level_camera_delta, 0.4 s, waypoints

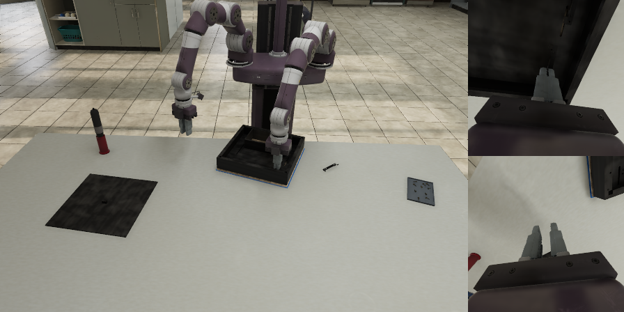R -202 722 1242, 0 100 0, 84 0 -55, 20. L 180 819 1129, 3 100 0, 92 -3 -39, 2. Base. Camera 877, 0 56 83, 100 0 0

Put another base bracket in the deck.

R500500500500500500500 L500518500499500499501 B500500500
